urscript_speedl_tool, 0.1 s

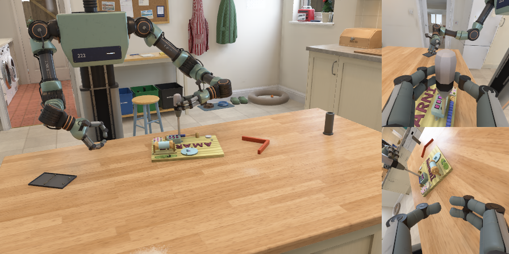R -368 511 1294, 77 57 27, -20 63 -76, 14, tips 0 -16 129, 12 15 131, -12 15 131. L -72 426 1489, -92 21 -33, -33 0 94, 27, tips 0 22 144, 12 -23 146, -12 -22 146. Base. Camera 617, -1 34 94, 100 4 0

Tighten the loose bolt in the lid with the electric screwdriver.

speedl(in_tool([0.000, 0.000, 0.000, 0.00, 0.00, 0.00]), a=5) # right
rq_move(227) # right
set_thumb([0.000, 0.000, 0.000]) # right
set_index([0.000, 0.000, 0.000]) # right
set_middle([0.000, 0.000, 0.000]) # right
speedl(in_tool([-0.009, 0.000, 0.001, 0.00, 0.00, 0.00]), a=5) # left
rq_move(230) # left
set_thumb([0.000, 0.000, 0.000]) # left
set_index([0.000, 0.000, 0.000]) # left
set_middle([0.000, 0.000, 0.000]) # left
set_base([0.000, 0.000, 0.00])
